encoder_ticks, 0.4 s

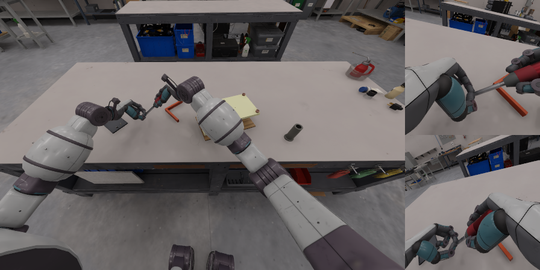R joints 70 3 -48 92 36 -62 67, 726 312 137, -19 73 -65, 98 16 -10, 23, tips 19 35 153, 33 78 155, 8 78 154. L joints 27 48 2 111 50 -54 58, 699 399 54, 26 -59 -76, -88 -48 7, 0, tips 24 -51 133, 28 -66 136, 9 -54 85. Torso joints 418. Base. Head 8 54. Camera 216 10 600, 58 8 -81, 14 -99 0
2841,2084,1500,3100,2455,1346,2806,23,19,35,153,33,78,155,8,78,154,2357,2600,2067,3306,2617,1434,2711,0,24,-51,133,28,-66,136,9,-54,85,418,0,0,2048,2139,2662

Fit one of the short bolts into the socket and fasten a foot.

2840,2082,1498,3099,2454,1346,2807,8,24,62,145,31,63,150,8,69,151,2358,2599,2066,3308,2615,1434,2712,0,25,-53,132,29,-62,133,9,-54,85,418,0,0,2048,2138,2662
